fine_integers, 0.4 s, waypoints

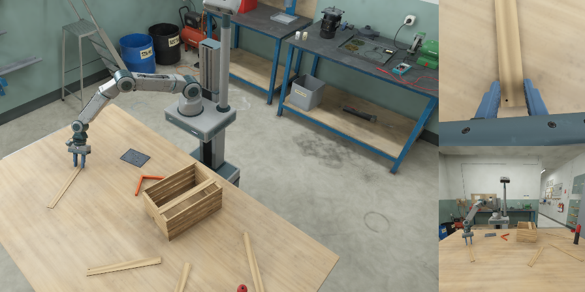R 731 -232 16, 45 22 -87, 44 -90 0, 33. Base. Camera 1237 1144 1351, -58 -45 -68, -63 78 2
73142,-23208,1644,-28517,-6680,-7613,3252,0,0,0

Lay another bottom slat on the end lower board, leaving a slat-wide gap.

66162,-16102,1736,-26635,-10475,-7055,2252,2,0,6
